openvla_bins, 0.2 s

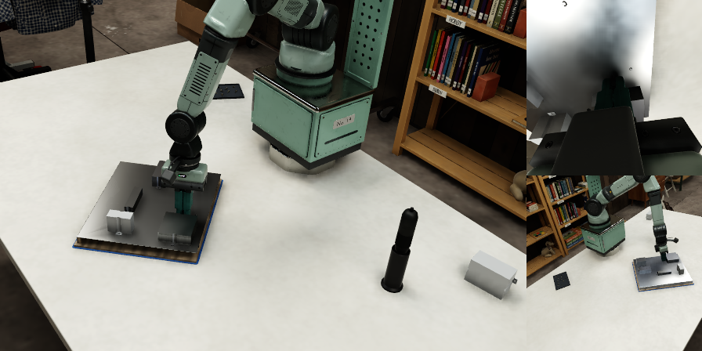R -185 87 1409, -8 90 43, 99 12 -6, 6. Camera 1687, 7 -82 -57

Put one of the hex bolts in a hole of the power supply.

128 129 129 128 128 128 13
